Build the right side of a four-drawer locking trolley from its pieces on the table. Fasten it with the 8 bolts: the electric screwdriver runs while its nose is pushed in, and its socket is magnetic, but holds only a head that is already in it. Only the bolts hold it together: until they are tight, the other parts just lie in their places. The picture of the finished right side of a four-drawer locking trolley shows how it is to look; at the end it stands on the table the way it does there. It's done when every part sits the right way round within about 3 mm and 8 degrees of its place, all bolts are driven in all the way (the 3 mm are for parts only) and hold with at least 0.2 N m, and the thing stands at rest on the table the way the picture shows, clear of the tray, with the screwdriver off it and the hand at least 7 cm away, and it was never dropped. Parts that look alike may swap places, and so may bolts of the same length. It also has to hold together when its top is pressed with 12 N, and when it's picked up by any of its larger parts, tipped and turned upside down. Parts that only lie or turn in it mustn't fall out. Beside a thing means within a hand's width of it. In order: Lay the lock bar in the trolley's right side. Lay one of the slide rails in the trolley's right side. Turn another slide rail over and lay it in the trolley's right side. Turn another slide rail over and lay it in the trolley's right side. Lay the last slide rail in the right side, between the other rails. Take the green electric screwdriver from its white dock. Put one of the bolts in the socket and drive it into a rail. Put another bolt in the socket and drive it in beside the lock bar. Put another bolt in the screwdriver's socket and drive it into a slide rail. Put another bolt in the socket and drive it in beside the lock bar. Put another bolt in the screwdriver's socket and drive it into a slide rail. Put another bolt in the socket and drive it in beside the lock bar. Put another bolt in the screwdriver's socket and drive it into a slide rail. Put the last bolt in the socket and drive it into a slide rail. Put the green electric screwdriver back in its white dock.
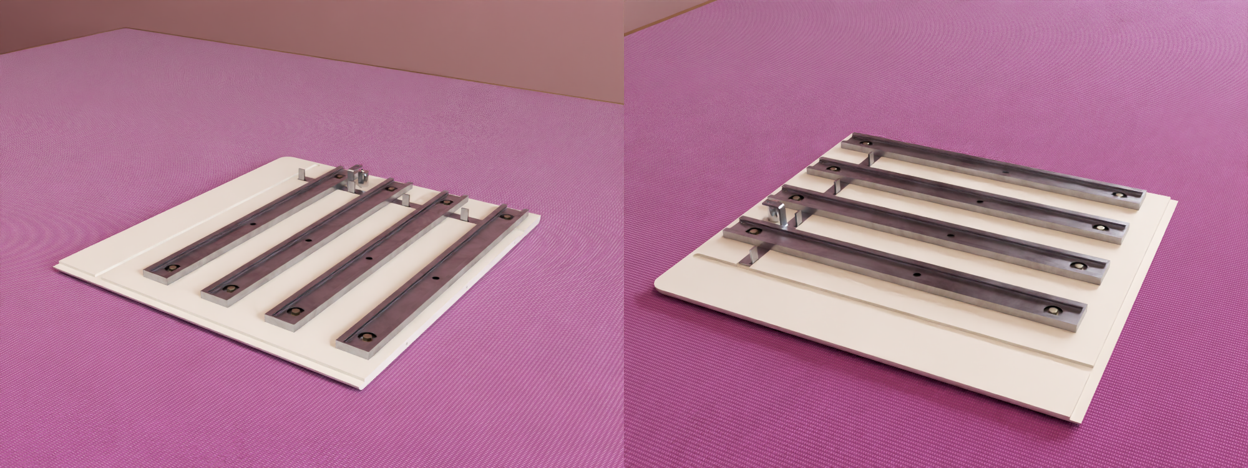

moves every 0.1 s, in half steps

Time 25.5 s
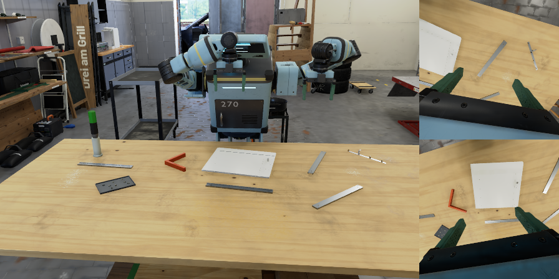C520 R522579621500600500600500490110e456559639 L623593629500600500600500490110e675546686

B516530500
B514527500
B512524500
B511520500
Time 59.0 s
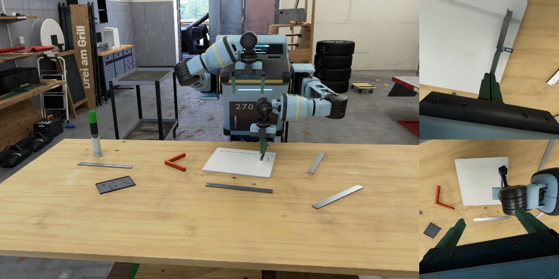C520 R540579610500600500600500490110e473559628 L558649609500600499596499472000e635595610

L501514498
L501530498
L500544500e497516503
L498550499
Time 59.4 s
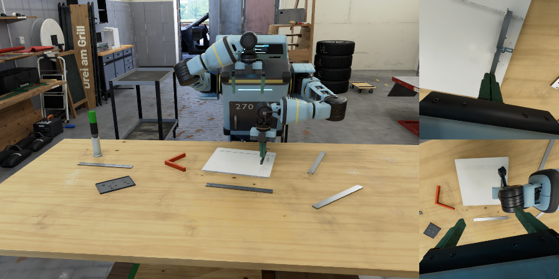C520 R540579610500600500600500490110e473559628 L558655609501600499596499472000e635597610

L498544499
L500536500
L500524500500500500500
L499518502
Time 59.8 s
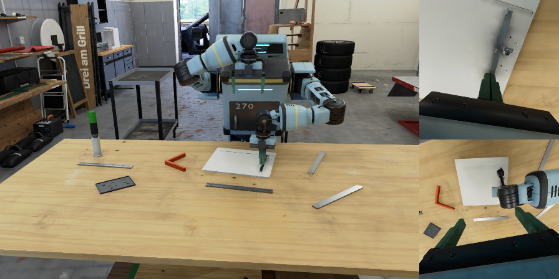C520 R540579610500600500600500490110e473559628 L558663609501600499596499472000e634602611

L497512501
L498508499
hold
hold
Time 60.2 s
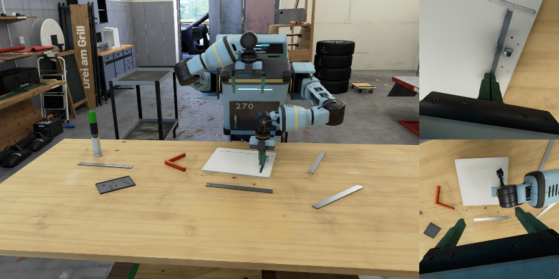C520 R540579610500600500600500490110e473559628 L557664609501600499596499472000e634602611

L500508500
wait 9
L498506499
L496506501
hold
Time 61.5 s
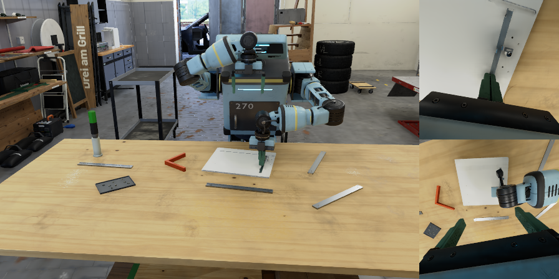C520 R540579610500600500600500490110e473559628 L557664609501600499596499472000e633602611

hold
L500504500
L503504499
hold
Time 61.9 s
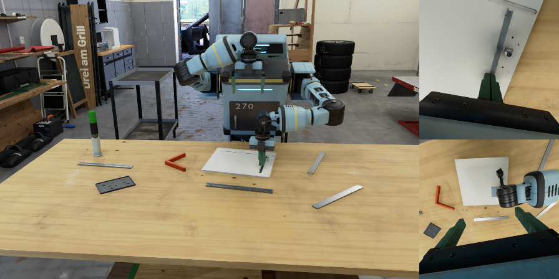C520 R540579610500600500600500490110e473559628 L557664609501600499596499472000e634602611

hold
hold
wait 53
L500504500500500500514
hold
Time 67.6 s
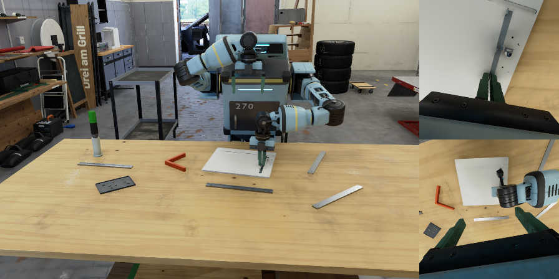C520 R540579610500600500600500490110e473559628 L557665609500600499596499472013e634603611

hold
hold
hold
R501502498500506500500e496492505 L500492500
R499506496500514500500e490480509 L502484501
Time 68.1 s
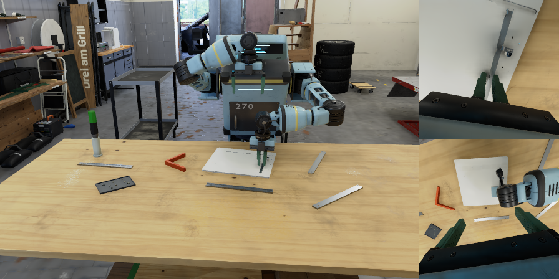C520 R540579610500600500599500489110e473558628 L557664609500600499596499472015e634603611

R497514490500530500500e483466517 L504468499
R495522483500548500496e480454527 L509452499
R494530476500564500500e486468521 L528450499
R493532472500574500492 L550450497
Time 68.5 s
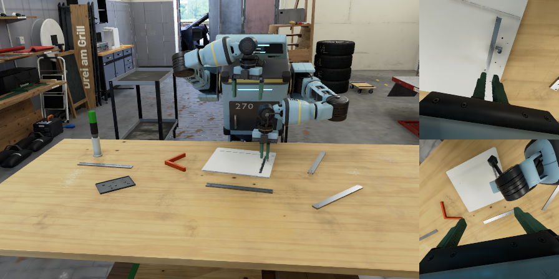C520 R539584607499600500590501456106e470551632 L560655609500600499596499472015e637598611

R493536468500578500500 L573460492
R491538467498580499496e493502502 L591472488
R492536469498580499500 L602478488
R493534472500578500496 L605480491e597478544
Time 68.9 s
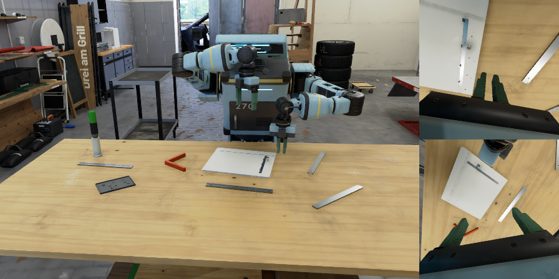C520 R537593599500600500543500410094e469551633 L582648607500600499596500472015e656594616

R493536472500578500500 L607482492
R493536472500580500496 L605480491
R493536472500580500500 L606480489
R492534469498578499496e504502499 L607480487
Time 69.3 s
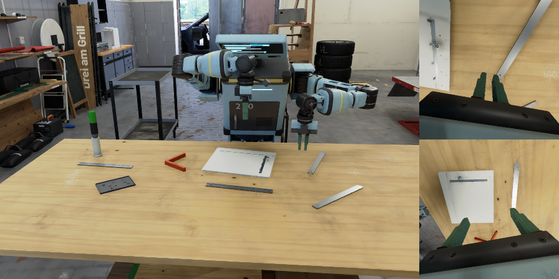C520 R536599593500600501492501400090e469553632 L602644605500600499596500472015e675590629

R492534469498578499500 L602484488e567484567
R491534471500580500495 L591484488
R493534472500580500500 L567486490
R493540472500580500496 L543494494
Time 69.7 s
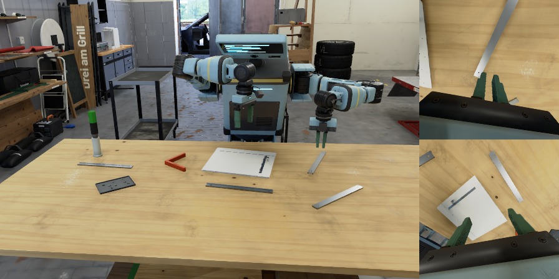C520 R534608586500600501431501427077e470553631 L622640602500600499596500472015e688588642

R494534470500578500500 L521496495
R493534472500578500496 L507498498
R493534472500580500500
R493534472500580500496
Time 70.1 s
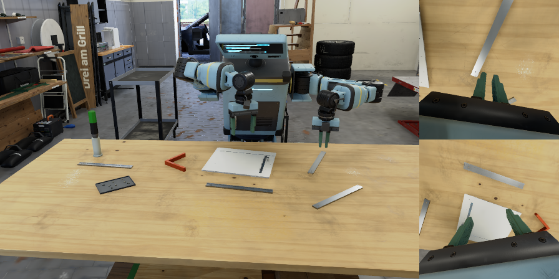C520 R532615580500600501404501472073e472556629 L624640602500600499596500472015e689587644

R494534470500580500500e515504495
R492536469499580502496
R494534470497578501500
R493536472498578499496
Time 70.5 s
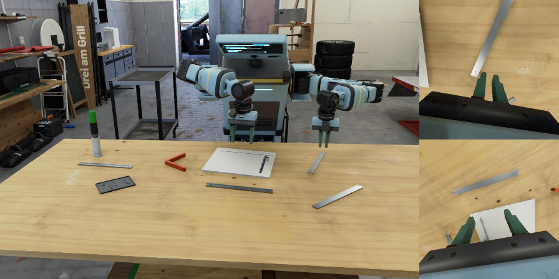C520 R531623573500600500407500537061e476558628 L624640602500600499596499472015e689587644

R492536474500580500500
R493538472500580500496
R492536469500578500500
R492538469500578500496
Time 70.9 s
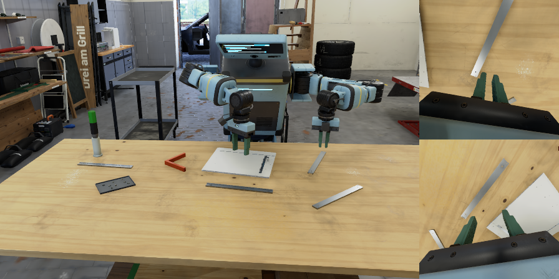C520 R529630568501600500439500579057e479562625 L624640602500600499596499472015e689587644

R492536469500580500500
R492536469500580500496
R491536471499576502500
R492536474499570502496
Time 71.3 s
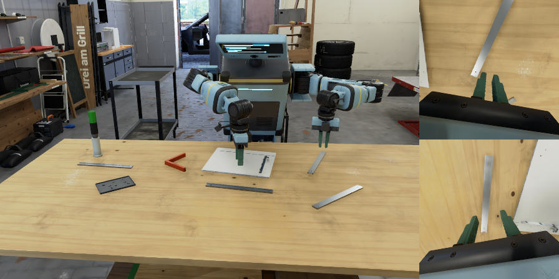C520 R527639561500600500500500600045e484567623 L624640602500600499596499472015e689587644

R495536479498556499500
R497536486498538499500e517518495
R498530493500520500500 Le500498500
R501518498500508500500
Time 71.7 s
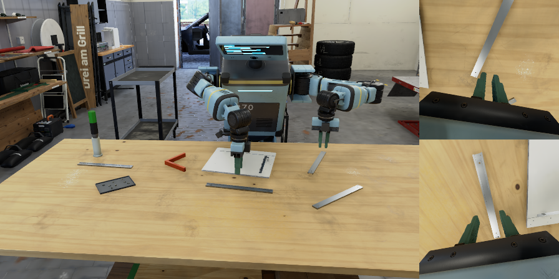C520 R526646558500600500525500597045e488571622 L624639602500600499596499472015e689588644

hold
R501512503502500501503
R501500498
R500500500500500500496
